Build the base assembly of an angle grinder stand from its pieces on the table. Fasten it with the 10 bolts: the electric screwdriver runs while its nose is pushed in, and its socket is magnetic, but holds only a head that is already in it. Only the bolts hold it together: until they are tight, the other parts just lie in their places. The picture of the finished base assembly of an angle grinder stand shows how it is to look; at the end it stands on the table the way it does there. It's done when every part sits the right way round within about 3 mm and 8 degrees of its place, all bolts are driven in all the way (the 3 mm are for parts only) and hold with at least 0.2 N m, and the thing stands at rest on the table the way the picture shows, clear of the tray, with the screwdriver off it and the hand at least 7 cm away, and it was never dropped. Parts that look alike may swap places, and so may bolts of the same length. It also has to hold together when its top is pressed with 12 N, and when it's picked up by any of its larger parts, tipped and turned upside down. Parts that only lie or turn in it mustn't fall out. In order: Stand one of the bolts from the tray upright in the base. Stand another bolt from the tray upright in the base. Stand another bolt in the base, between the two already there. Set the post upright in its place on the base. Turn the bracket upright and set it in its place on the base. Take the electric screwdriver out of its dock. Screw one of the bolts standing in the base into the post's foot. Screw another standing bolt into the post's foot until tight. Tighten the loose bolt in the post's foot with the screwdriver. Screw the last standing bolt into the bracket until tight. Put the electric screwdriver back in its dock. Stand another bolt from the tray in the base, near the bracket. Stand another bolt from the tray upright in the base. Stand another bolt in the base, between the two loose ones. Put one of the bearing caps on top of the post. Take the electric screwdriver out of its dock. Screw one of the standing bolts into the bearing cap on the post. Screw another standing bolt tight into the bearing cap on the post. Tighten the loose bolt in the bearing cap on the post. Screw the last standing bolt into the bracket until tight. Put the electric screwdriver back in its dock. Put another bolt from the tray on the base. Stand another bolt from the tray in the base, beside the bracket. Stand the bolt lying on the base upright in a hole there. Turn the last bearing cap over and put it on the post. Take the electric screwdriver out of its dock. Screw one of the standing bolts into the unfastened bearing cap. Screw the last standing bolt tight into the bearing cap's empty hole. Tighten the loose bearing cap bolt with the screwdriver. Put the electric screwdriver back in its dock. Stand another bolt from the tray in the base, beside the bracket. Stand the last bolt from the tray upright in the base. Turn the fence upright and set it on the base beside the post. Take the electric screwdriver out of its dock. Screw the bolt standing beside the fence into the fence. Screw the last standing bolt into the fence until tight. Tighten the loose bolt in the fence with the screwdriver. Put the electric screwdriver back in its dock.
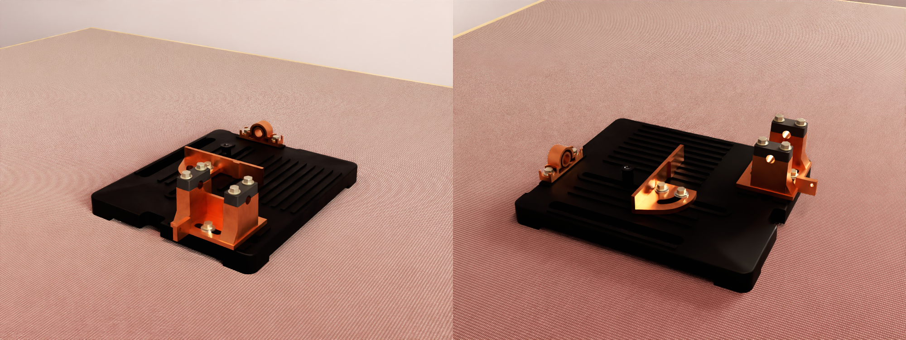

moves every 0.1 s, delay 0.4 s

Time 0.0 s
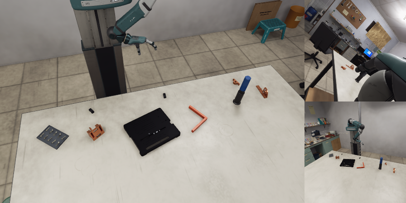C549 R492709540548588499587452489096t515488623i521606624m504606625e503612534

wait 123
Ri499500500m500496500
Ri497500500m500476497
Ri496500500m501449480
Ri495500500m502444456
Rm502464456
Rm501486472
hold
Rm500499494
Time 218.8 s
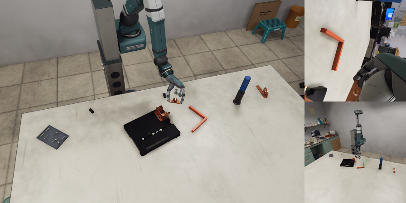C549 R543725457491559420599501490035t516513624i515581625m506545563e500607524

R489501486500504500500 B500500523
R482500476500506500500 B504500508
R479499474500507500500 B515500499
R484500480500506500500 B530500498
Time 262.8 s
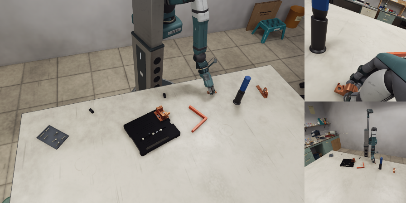C549 R597754493539592500501500400010t515534625i524559626m506560626e559624548

hold
Rt501509497i499495498m500496498
Rt500502500i500499500m500499500
Rt500498500i500502500m500502500
Rt500497500i500504500m500504500
Rt500494500i500508500m500507500
Rt500493499i500509499m500507499
Rt500495500i500505500m500503500
hold
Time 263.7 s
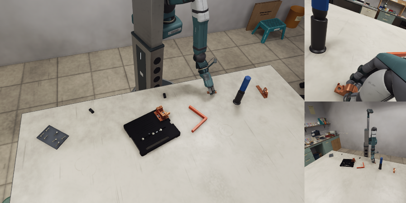C549 R597754493539592500501500400013t515533625i524560626m507562626e559624548

Ri500499500
hold
Rt500501500
hold
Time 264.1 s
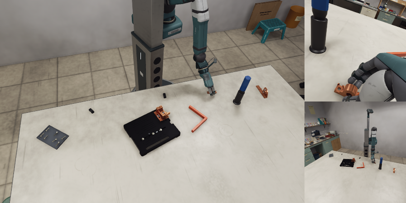C549 R597754493539592500501500400027t515526625i524568626m507567625e559624548

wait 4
R499497500
R498492501
R491486503500502500500
R483480506500503500500
R480481508500503500500
R483486509500503500500
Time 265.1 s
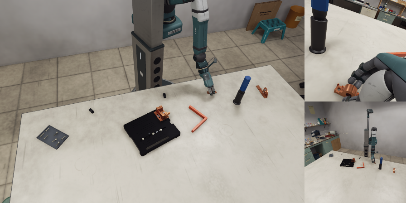C549 R596753493539592500501500400025t515527625i524567626m507567626e558623548

R489493506
R495497502
hold
hold
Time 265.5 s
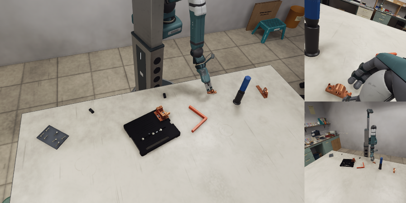C549 R589746496539592499497500400025t515527625i524567626m507567626e554615552

hold
hold
hold
hold
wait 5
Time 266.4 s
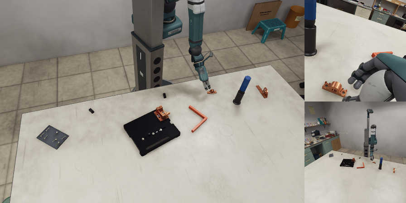C549 R588745497539592499496500400025t515527625i524567626m507567626e553614553

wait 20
B499500500
B491500500
B481500500
B476500499
B483500499
hold
hold
hold
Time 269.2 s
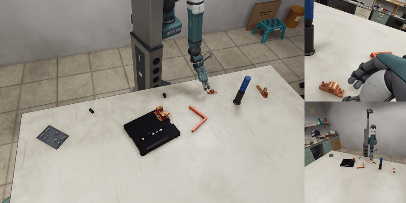C549 R584745494539592499496500400025t515527625i524567626m507567626e548614549

hold
hold
hold
hold
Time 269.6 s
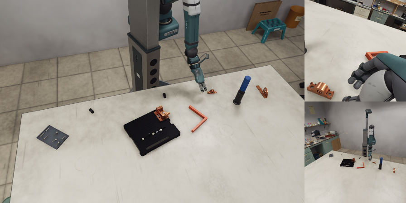C549 R582745493539592499496500400025t515527625i524567626m507567626e547614548

hold
hold
hold
hold
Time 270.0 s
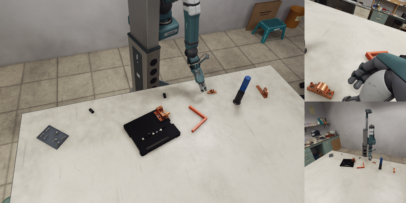C549 R581745492539592499496500400025t515527625i524567626m507567626e547614548

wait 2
R503500502500499500500
R507500504500498500500t500499500
R511500506500497500500
R513499507501496501500
R513499508501496501500
R511499507
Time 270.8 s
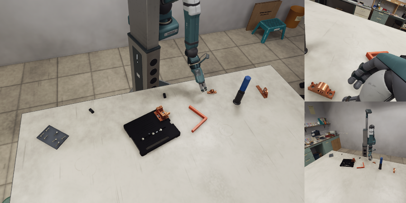C549 R583745493539592499497500400025t515527625i524567626m507567626e547614549

R507499504500498500500
hold
hold
hold
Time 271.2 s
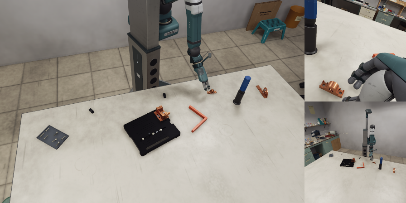C549 R587745496538593502502501400026t515526625i524567626m507567626e550614550

R500500501
hold
hold
hold
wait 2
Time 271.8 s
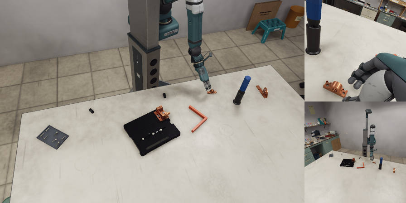C549 R588745497538593502503501400026t515526625i524567626m507567626e550614550

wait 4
R504500499
R509500497500499500500
R514501494500498500500
R518503493500498500500
R516508494500498500500
R511514496
R507518499500499500500
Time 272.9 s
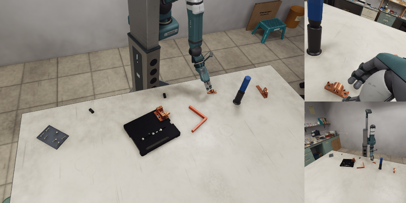C549 R590745496538593502504501400026t515526625i524567626m507567626e551615550

R504518501
R502514501
R501510500
R500506500
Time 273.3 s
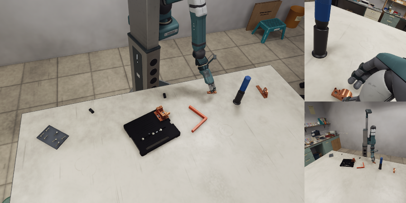C549 R596749493538593504506501400026t515526625i524567626m507567626e555620548

R500502500
hold
hold
hold
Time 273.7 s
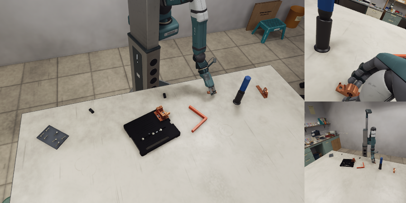C549 R597754494538592504507501400026t515526625i524567626m507567625e556624546

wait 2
Rt500507500i500494500m500495500
hold
Ri500494500m500495500
Rt500506500i500493500m500495500
Rt500506500i500493500m500495500
Rt500501500i500498500m500494500
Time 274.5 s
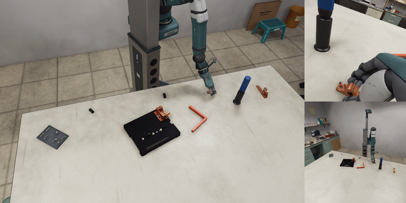C549 R597754494538592504507501400018t515530625i524563626m507564625e556624546

Rt501505498i499497498m499498499
Rt501510497i498495498m499497498
Rt502515495i498493498m499496497
hold
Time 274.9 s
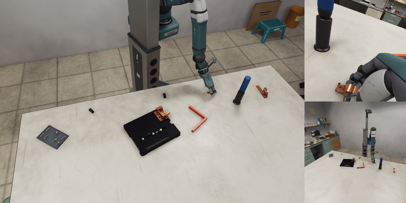C549 R597754494538592504507501400012t515533626i525559627m507560626e556624546

Rm500494498
Rt501513496i499492497
Ri499491497
hold
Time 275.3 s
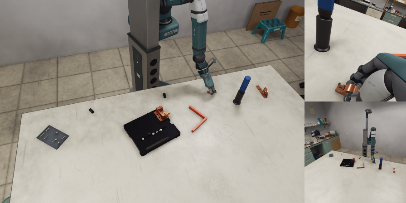C549 R597754494538592504507501400010t515535624i524559626m506560625e556624546

R501496500i499492497
R501490500
R501481500
R500475500m499493497
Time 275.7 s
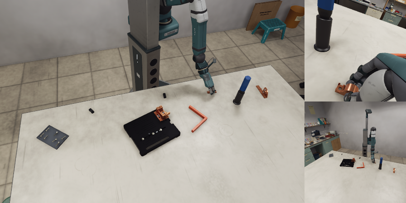C549 R597754494538592504507501400010t515535625i524558626m507560625e556624546

R500477500
R500484500
R501492500
hold
